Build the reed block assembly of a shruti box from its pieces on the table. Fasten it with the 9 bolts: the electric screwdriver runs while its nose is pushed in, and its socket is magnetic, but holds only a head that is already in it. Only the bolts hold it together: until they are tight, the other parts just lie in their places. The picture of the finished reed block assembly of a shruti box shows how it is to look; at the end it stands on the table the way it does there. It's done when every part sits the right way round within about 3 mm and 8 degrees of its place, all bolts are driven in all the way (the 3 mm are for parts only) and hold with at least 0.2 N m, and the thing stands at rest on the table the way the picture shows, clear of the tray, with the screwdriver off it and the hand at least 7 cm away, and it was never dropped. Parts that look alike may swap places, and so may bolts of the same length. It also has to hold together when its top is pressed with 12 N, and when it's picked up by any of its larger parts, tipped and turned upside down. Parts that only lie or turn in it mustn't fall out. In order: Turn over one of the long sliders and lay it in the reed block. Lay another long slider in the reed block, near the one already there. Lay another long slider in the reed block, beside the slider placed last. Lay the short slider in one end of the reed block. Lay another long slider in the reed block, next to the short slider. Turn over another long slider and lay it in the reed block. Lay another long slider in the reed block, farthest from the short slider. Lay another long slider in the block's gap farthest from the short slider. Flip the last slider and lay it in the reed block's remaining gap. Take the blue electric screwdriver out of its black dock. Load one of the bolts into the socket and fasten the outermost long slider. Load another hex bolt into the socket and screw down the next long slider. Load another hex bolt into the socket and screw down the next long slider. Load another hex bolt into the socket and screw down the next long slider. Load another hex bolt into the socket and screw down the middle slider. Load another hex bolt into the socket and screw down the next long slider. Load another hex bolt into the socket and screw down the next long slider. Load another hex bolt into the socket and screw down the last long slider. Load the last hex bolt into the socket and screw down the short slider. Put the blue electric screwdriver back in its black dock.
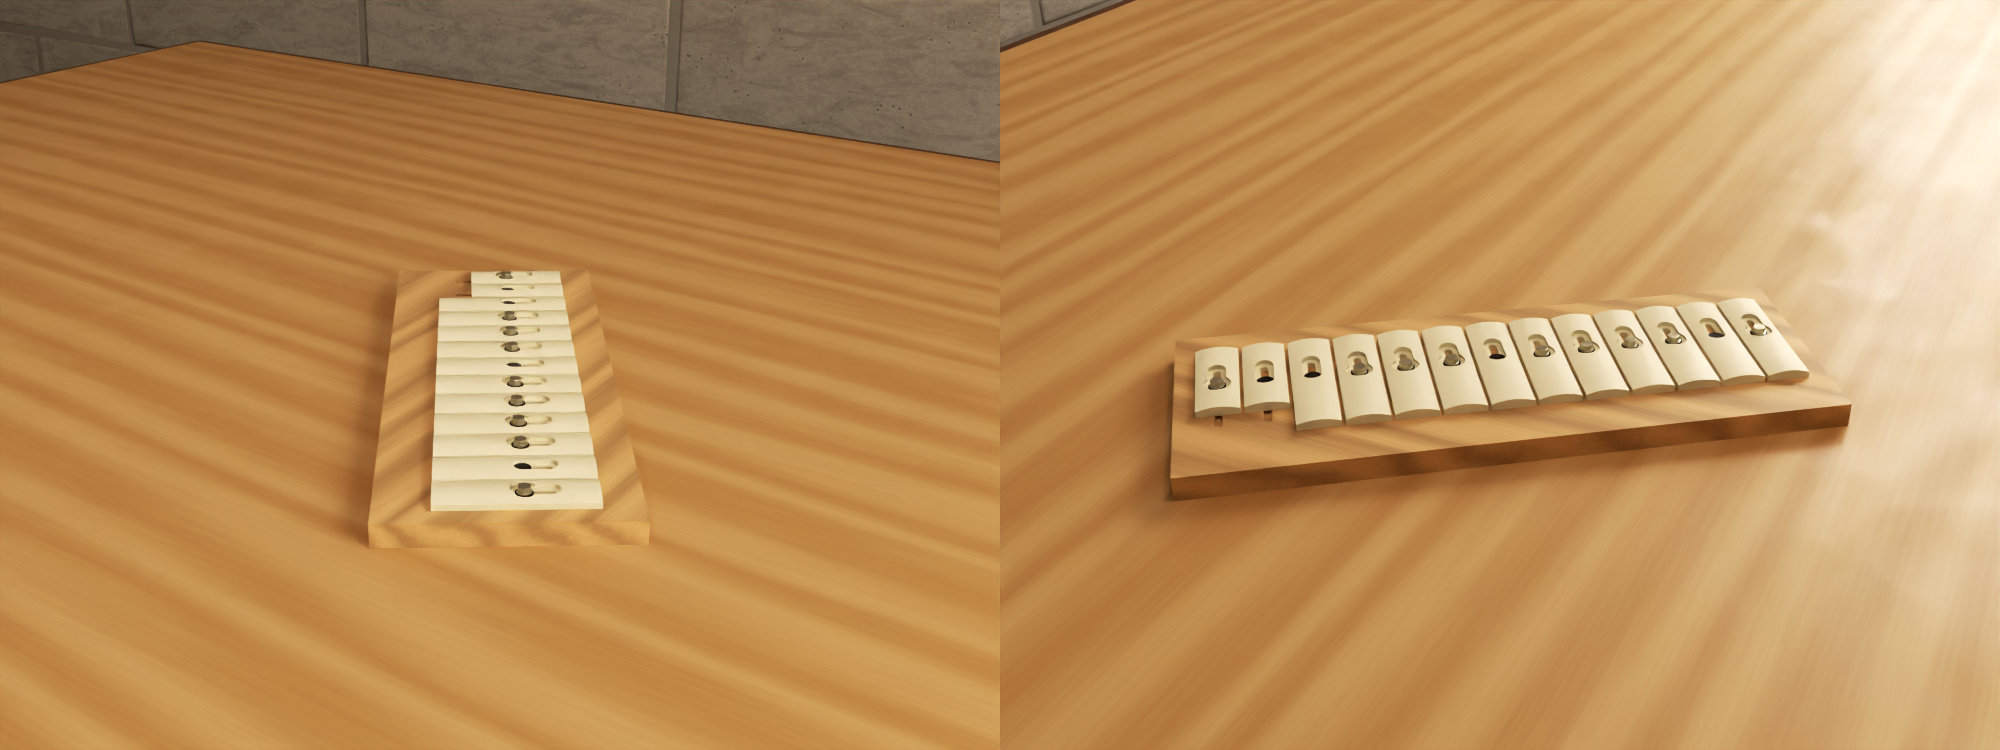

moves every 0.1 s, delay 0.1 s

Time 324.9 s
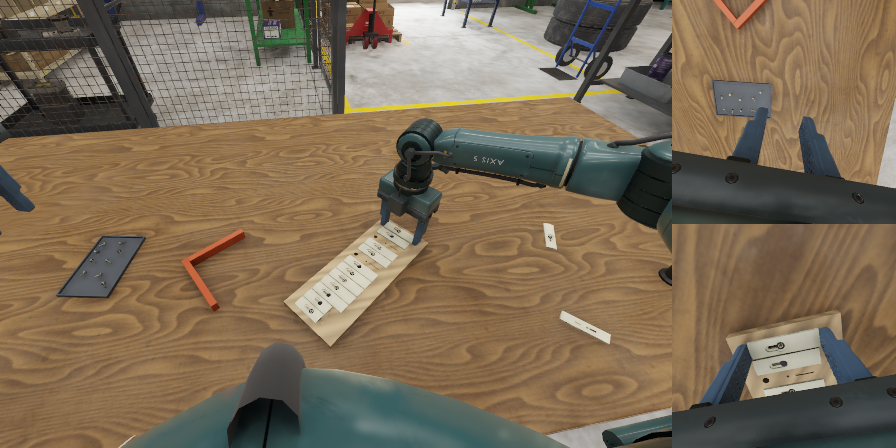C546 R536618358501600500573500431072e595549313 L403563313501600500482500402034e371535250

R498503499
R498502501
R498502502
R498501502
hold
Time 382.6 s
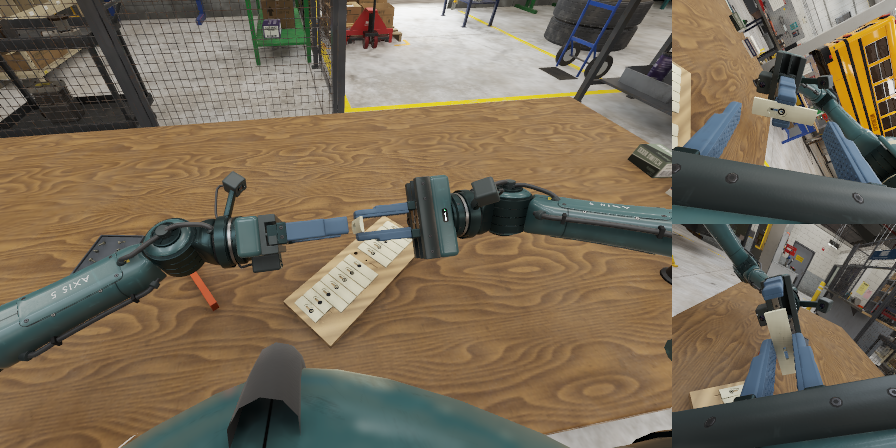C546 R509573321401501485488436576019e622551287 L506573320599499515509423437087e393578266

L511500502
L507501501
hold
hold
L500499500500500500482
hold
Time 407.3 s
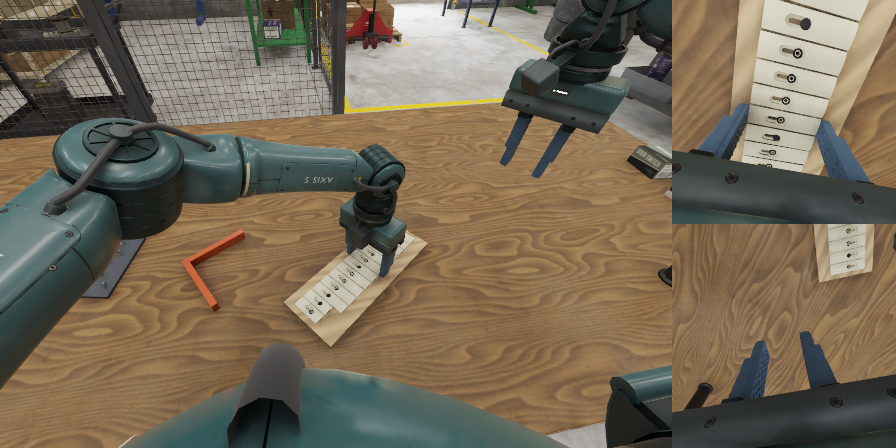C546 R570563341499600500425499566034e621528290 L517618339500600500573500432072e456539303

R513501499500505499500 L499502501500500500510
R526501497500511500500 L500500500
R539502495500516501500 L500494500
R546503495500519500500 L498486500
R550504495500521500500 L484479497
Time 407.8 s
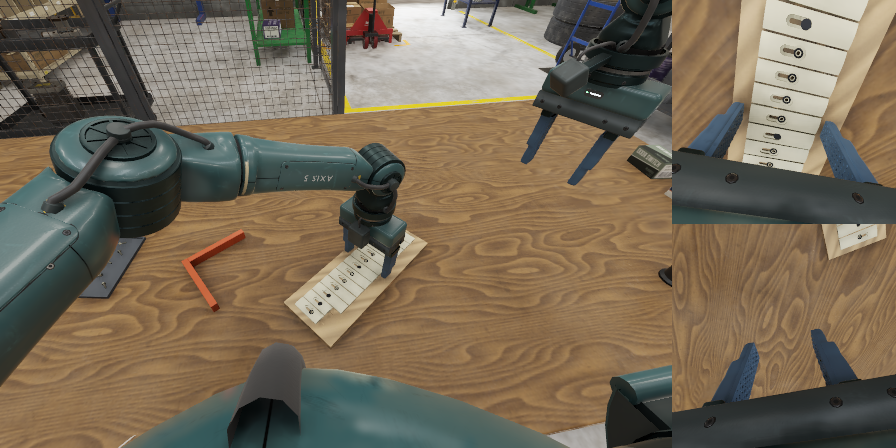C546 R587564339500600500444500583056e627531281 L516615339500600500573500432082e455538303

R551503495500521500500 L467475493
R552502494500521500500 L456477490
R552502495500521499500 L452481488e451476495
R552503495499521499500 L451482488
R551503496500521499500 L450480489
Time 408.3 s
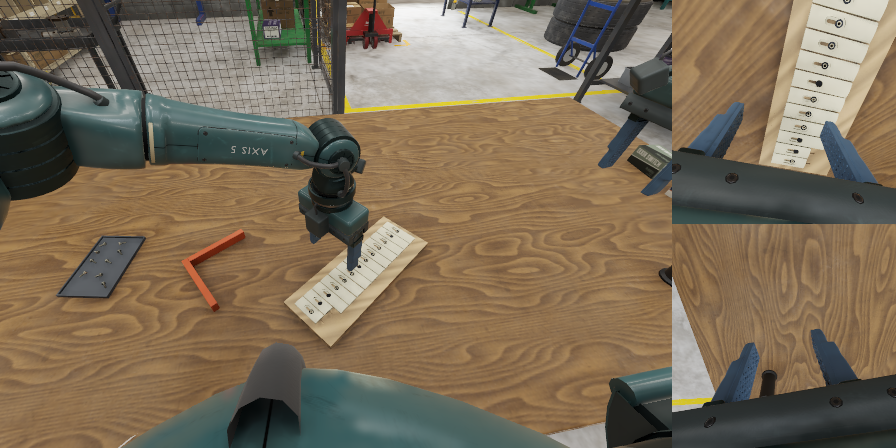C546 R612565337500600500476500597056e632534269 L495604334501600500573500432082e432525301

R551502496500521500500 L450479489
R551501495500521500500 L450479489
R551501495500521499500 L450479489
R550501496500521499500 L451479489
R549502496500521499500 L451479488
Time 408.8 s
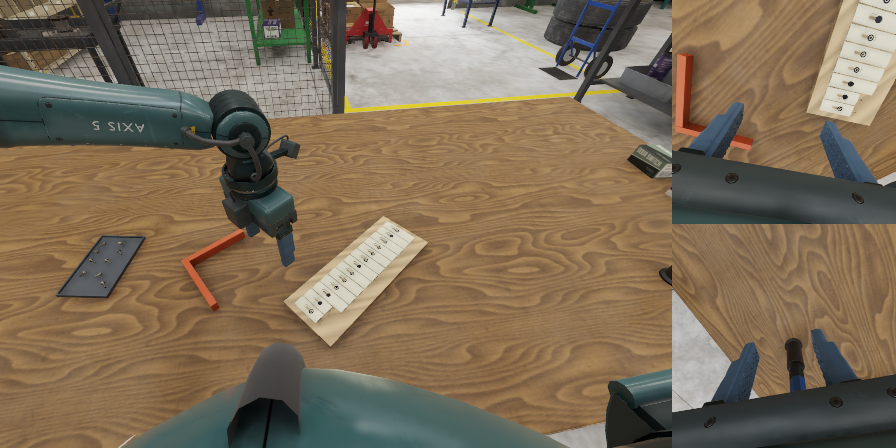C546 R642566334499600500519500598056e633536264 L467591327501600500573500432082e407517290

R549503495500521499500 L452479488e462488470
R549502495500521499500 L452479489
R547502495500519499500 L452479491
R534502496500514499500 L451480491
R520501498500508499500 L452479490
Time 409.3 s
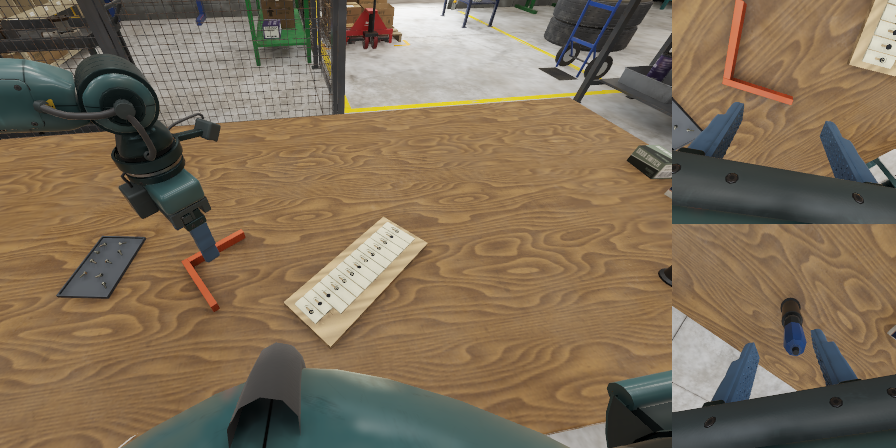C546 R663568332499600500548501588056e632535267 L444582322501600500573499432082e388514273

R508499500501503499500 L451478489
R503499501 L450478490e478500464
L450478490
R500500501500500500500 L451478490
L451477489
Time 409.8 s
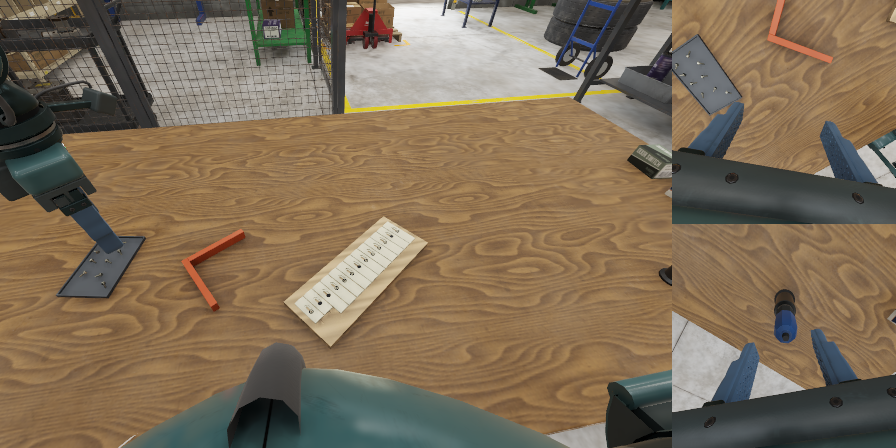C546 R666567332500600500551500586056e632534268 L415569316501600500573499432082e376516254

R499500500 L454479489
L467484492
L482491496
L493496499
hold
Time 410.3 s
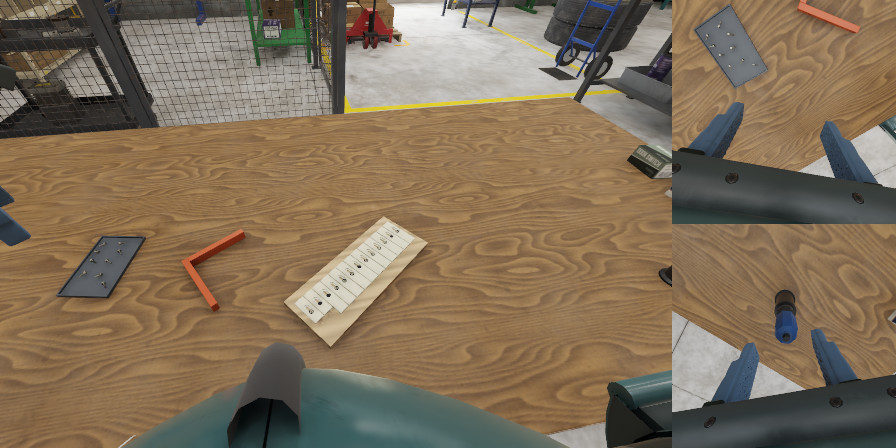C546 R666567332500600500551500586056e632534268 L403563313501600500573499432082e372518245

hold
hold
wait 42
R500501500500501500500
R501503500500506500500
R502504500500511500500
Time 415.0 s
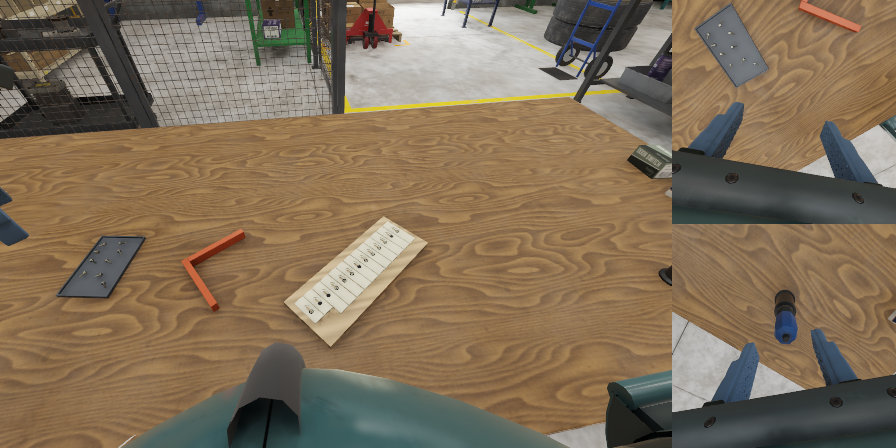C546 R666568332500600500554500584056e632535268 L403563313500600500573500432082e372518245

R502504500500513500500
R501504500500513500500
R501508500500515500500
R501516500500515500500
R501527500500509500500
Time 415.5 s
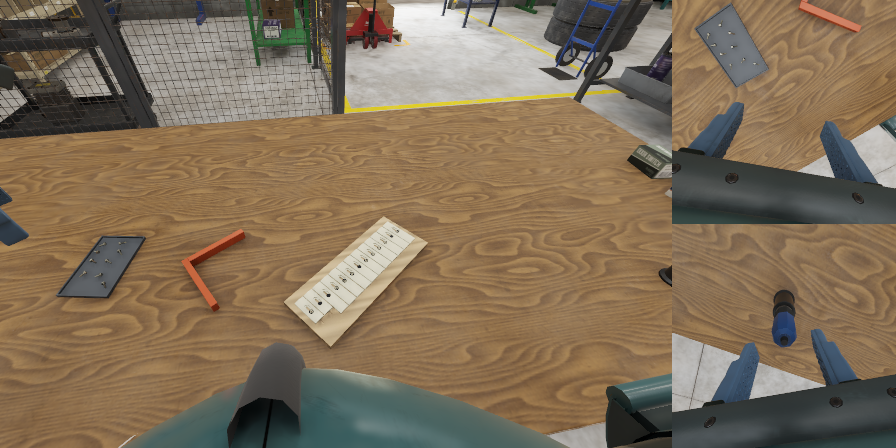C546 R667573332500600500575500566056e632535267 L403563313500600500573500432082e372518245

R501536500500503500484
R501538499
R501535499
R501525499
R500516500
